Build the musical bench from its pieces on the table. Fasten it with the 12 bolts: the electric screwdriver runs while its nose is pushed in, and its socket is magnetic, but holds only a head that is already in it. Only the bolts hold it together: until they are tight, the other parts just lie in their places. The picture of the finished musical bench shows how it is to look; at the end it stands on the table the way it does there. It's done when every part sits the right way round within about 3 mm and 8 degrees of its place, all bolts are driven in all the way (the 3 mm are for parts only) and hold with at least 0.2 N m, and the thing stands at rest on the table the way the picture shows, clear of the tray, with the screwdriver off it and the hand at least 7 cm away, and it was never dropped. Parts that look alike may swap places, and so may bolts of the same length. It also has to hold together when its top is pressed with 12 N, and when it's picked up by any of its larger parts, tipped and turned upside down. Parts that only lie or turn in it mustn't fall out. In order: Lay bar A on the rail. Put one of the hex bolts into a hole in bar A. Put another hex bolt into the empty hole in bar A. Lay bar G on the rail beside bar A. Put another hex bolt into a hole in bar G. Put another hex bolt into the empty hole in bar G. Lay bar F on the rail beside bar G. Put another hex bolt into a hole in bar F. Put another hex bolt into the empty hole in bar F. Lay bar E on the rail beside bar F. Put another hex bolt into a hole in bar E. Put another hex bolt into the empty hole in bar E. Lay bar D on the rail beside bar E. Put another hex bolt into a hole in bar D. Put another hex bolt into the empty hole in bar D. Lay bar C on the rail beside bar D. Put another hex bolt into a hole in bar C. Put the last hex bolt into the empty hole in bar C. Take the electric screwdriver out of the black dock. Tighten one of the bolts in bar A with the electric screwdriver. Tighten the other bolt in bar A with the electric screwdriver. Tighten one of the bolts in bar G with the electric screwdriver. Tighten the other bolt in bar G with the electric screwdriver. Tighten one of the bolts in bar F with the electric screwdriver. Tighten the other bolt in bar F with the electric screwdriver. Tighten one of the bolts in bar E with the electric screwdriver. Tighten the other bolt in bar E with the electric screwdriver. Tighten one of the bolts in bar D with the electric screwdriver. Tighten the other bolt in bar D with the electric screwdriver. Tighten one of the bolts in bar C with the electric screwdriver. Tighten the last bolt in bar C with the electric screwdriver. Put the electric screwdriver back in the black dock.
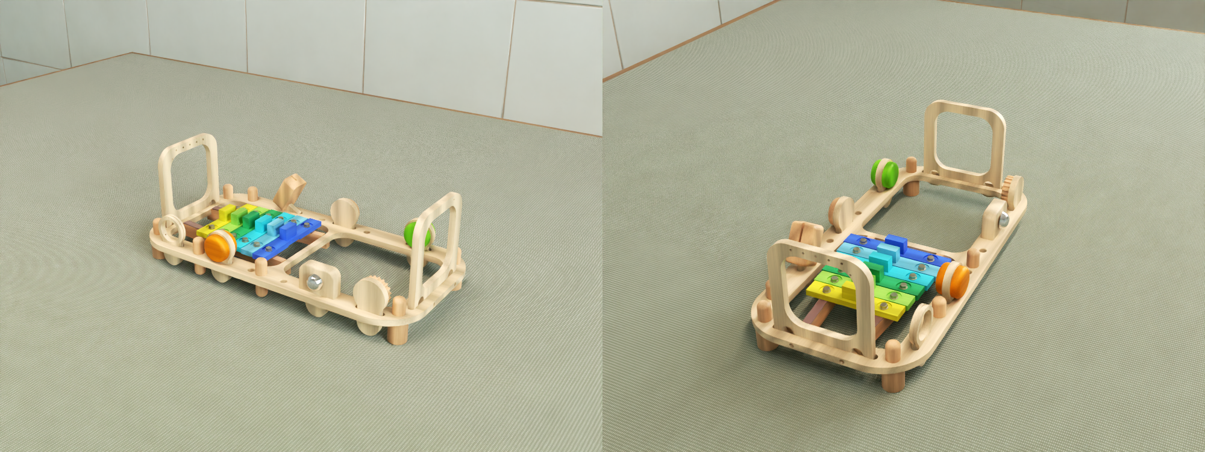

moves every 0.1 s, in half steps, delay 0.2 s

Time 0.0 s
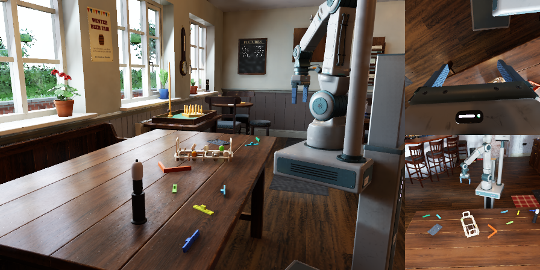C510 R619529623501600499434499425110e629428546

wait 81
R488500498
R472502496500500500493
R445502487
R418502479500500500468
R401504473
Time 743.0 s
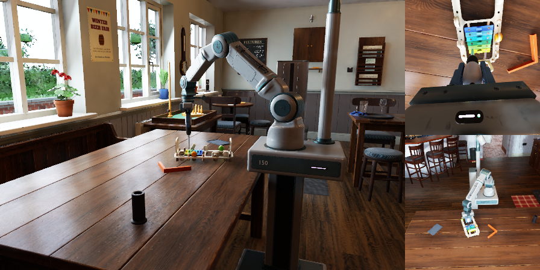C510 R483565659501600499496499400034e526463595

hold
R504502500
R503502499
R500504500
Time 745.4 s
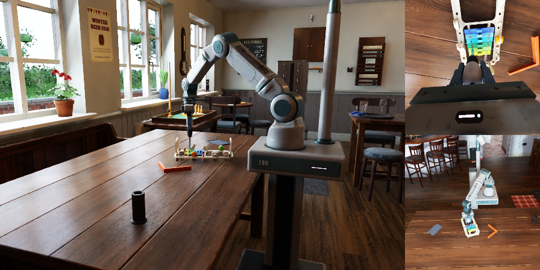C510 R484568659501600499496499400034e526463596

R500510500
R500510500
hold
hold
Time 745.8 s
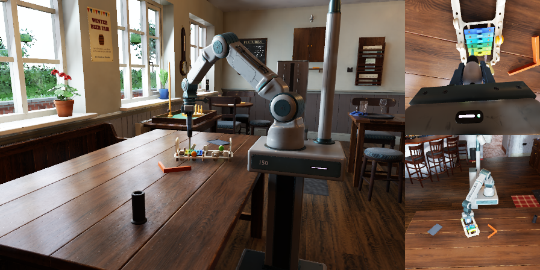C510 R484568659501600499496499400034e526463596

R500508500
hold
R500508500
R500510500
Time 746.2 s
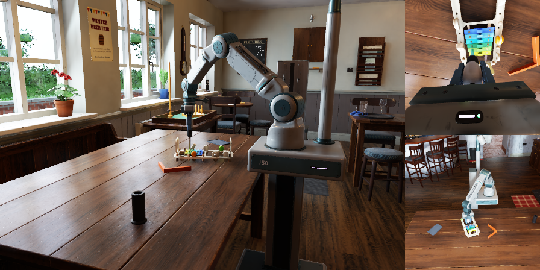C510 R484568659501600499496499400034e526463596

hold
hold
hold
hold
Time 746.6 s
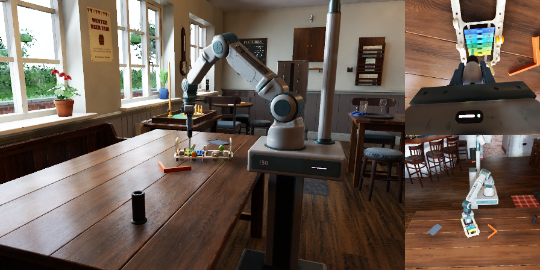C510 R484569659501600499496499400034e526463596

hold
hold
R502510501
hold
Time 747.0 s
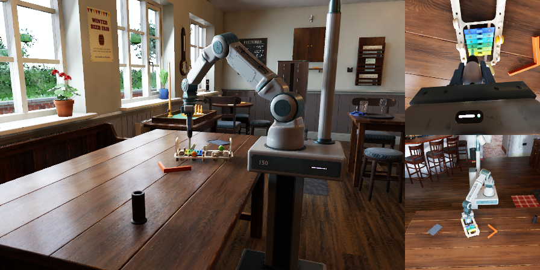C510 R484569659501600499496499400034e526463596

hold
hold
hold
hold
